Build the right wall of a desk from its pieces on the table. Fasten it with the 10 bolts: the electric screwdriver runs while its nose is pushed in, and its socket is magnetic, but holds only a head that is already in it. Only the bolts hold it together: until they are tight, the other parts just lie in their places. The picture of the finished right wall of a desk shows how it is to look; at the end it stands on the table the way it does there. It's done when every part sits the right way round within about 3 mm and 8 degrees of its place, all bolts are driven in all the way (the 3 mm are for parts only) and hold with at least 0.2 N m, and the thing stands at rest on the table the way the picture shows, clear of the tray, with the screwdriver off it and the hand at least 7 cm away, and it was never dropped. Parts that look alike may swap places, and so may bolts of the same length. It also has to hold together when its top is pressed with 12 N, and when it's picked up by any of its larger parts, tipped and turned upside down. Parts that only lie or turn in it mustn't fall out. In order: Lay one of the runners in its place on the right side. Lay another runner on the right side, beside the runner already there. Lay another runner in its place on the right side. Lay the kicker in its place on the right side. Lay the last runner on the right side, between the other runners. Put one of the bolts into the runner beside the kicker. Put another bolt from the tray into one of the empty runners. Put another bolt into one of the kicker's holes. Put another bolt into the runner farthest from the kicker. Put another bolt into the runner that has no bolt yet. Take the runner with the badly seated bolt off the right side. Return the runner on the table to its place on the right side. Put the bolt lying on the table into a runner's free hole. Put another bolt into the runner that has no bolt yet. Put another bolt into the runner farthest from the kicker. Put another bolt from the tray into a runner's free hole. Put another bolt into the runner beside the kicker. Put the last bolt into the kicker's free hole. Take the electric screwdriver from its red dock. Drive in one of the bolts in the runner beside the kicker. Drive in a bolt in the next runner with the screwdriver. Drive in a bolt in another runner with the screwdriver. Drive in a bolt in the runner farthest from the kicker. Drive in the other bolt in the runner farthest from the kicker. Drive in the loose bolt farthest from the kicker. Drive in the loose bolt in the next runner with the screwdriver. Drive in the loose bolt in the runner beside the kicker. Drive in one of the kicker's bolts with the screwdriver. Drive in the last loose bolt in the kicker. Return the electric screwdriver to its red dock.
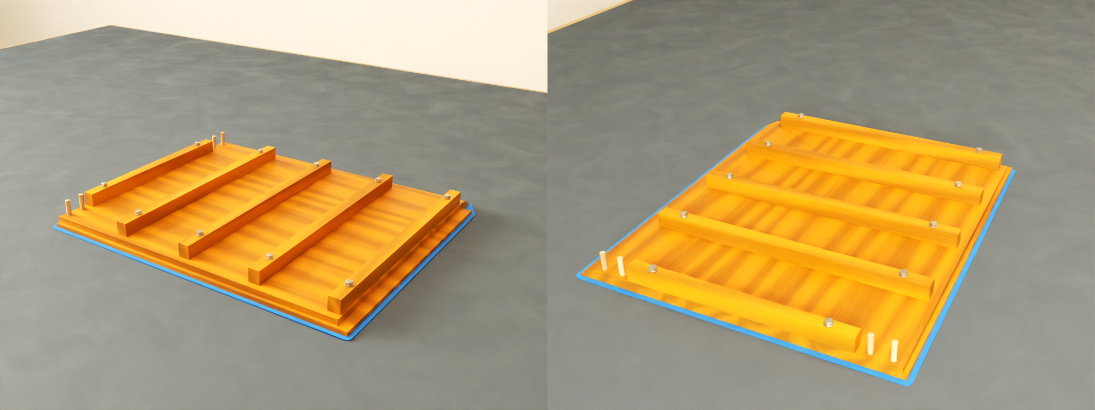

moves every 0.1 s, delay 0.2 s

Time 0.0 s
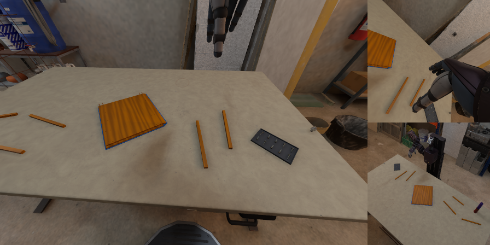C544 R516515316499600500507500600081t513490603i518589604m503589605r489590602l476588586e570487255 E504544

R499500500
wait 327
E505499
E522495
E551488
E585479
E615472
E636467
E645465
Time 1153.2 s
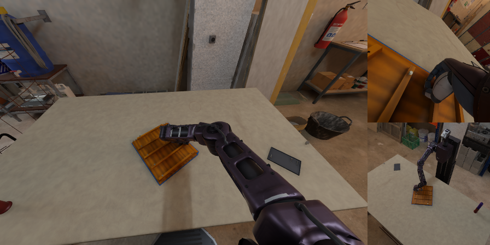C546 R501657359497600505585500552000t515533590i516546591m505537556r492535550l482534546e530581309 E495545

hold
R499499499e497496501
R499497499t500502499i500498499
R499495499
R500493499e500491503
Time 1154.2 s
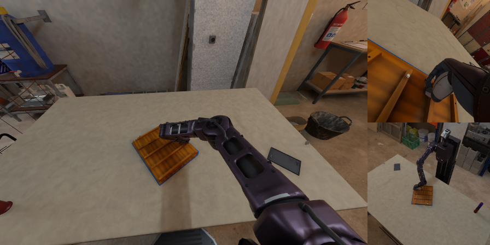C546 R501653359497600505585500552000t515535590i516545591m505537556r492535550l482534545e530575311 E495545

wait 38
R499498499
R499495499e499493502
R501491498
R506487497500498502500e512481506
R514485495500496504500
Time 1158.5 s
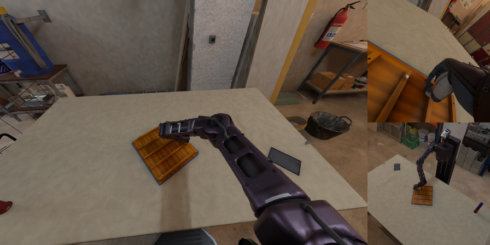C546 R501651359497600505585500552000t515535590i516545591m505537556r492535550l482534546e530572311 E495545

R522486493500494506500
R528488491500493508500
R534492489500491510500
R537494487500490511500
R539495484499490510500t501502499
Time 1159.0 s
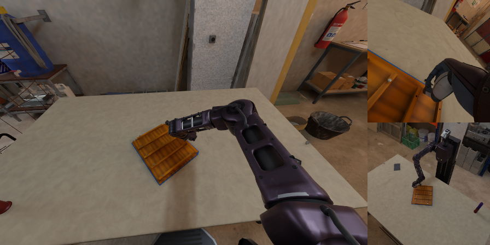C546 R511644356486599505579508560000t515535590i516545591m505537556r492535550l482534545e552561313 E495545

R537496482499490509500
R531496482499492508500e553503477
R525496484499494506500e544508477
R519498487499496503500
R511499491500497502500
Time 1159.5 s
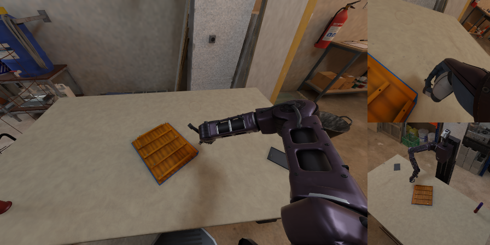C545 R529642347469595501565521573000t515535590i516545591m505537556r492535550l482534545e581560303 E495545

R504500496
R501500498
hold
hold
hold
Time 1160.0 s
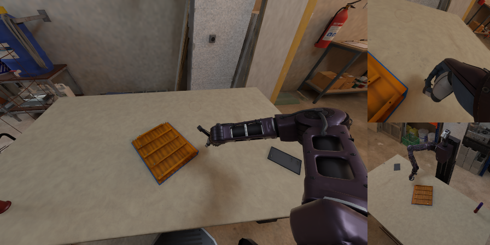C545 R534641344466594499562523575000t515535590i516545591m505537556r492535550l482534545e586559300 E495545

R499496500
R499489499e500490500
R499481499e500481500
R499476499e499475500
R499474499e500474500
R499474499e500474500
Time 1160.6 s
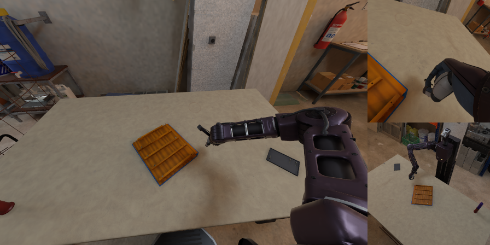C545 R534640344466594499562523575000t515535590i516545591m505537556r492535550l482534545e586558300 E495545

R499477499e500477500
R499484499
hold
R500498500
Rt500502499
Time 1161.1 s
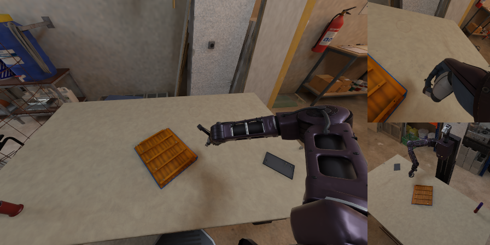C545 R534638344466594499562523575000t515535590i516545591m505537556r492535550l482534545e586557300 E495545

hold
hold
hold
hold
R502501495
R505504491499499500500
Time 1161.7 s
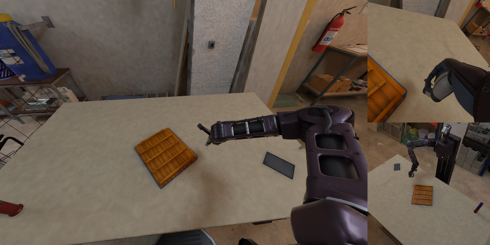C545 R534638344466594499562523575000t515535590i516545591m505537556r492535550l482534545e586557300 E495545

R510509484
R514514478499499501500e519514483
R518517473500498500500
R521520468502498498500
R520521466504500497500e521522476
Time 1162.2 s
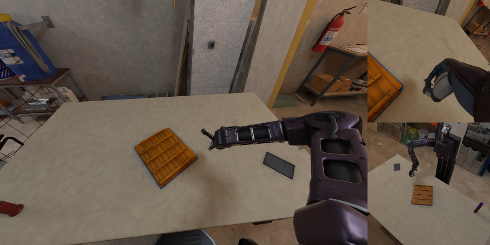C546 R539644336465594497561524576000t515535590i516545591m505537556r492535550l482534545e593563293 E495545

R519521464506501496500
R517520463507501494500
R515518464508502493500
R513519468508502493500e507525480
R512519475507502494500e506526479
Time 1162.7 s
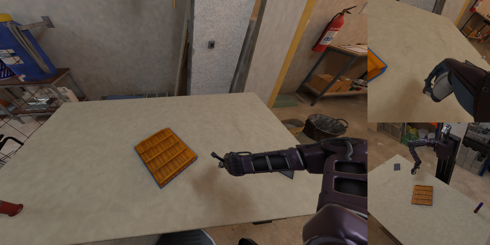C545 R550654318473596507562512577000t515535590i516545591m505537556r492535550l482534545e601572282 E495545

R508522483504501496500
R504524490503501498500e497519492
R501522496
R500518499
R500512500
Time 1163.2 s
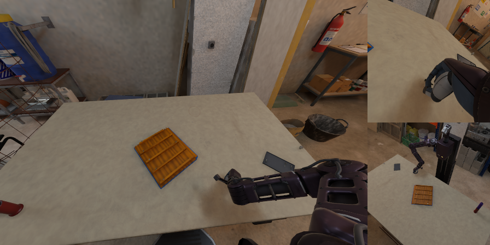C545 R555667308481597516565500576000t515535589i516545591m505537556r492535550l482534545e601584276 E495545

R500508500
hold
hold
hold
hold
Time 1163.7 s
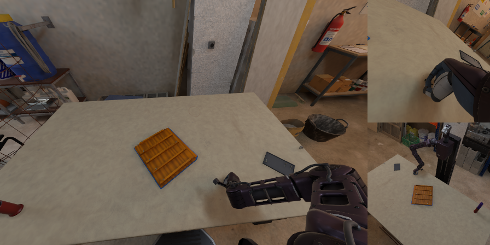C545 R555671308481597516565500576000t515535589i516545591m505537556r492535550l482534545e600586276 E495545

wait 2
R500501500
R500502500
R500503500
R500503500
R500502500
R500501500
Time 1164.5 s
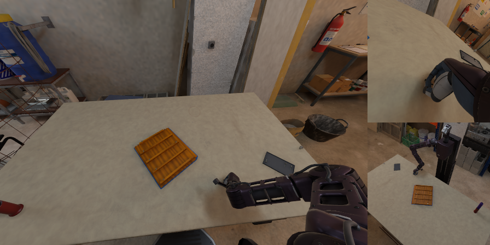C545 R556672309481597516565500576000t515535589i516545591m505537556r492535550l482534545e599587276 E495545

hold
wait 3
Ri500499500
Rt500501500
Rt500499500i500501500
Rt500497500i500503500
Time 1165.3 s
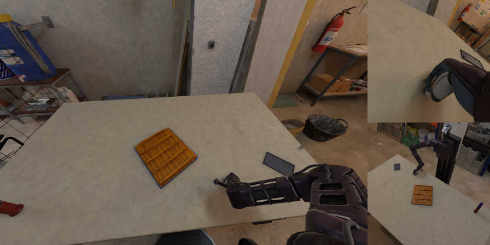C545 R556672309481597516565500576000t515535590i516545591m505537556r492535550l482534545e599587276 E495545

Rt500494500i499506500
Rt500493500i499506500m500500503r500499502l500499502
Rt500494501i499505501m500499504r500499504l500499503
Rm500500504r500499504l500499503
Rm500500503r500500503l500499503
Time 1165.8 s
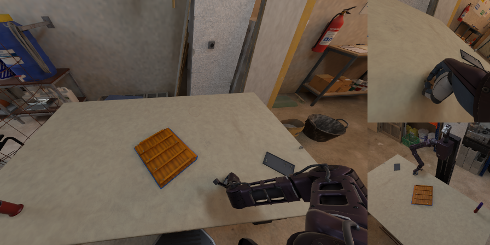C545 R556672309481597516565500576002t515529590i515551591m505537557r492534551l482534546e599587276 E495545

Rm500500503
Rr500500501
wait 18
R499499499
R499495499
R499490500
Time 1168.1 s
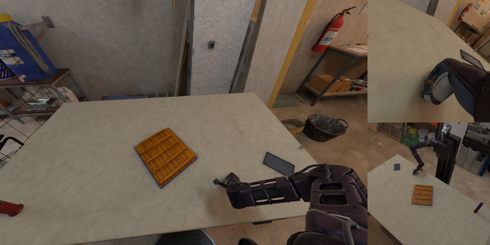C545 R556672309481597516565500576006t515526591i515552592m505537562r492534555l482532550e599587276 E495545

R499483500
R500478500500499500500
R500477500499496500500
R500479500499493500500
R500485501499489500500
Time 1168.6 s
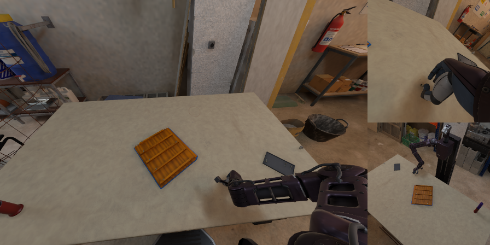C545 R556663308481597515563500578006t515526591i515552592m505537562r492534555l482532550e603582274 E495545

R499491502498486501500
R498495502498484501500
R498497503498482501500
R498498503498481501500
R497498503498482501500
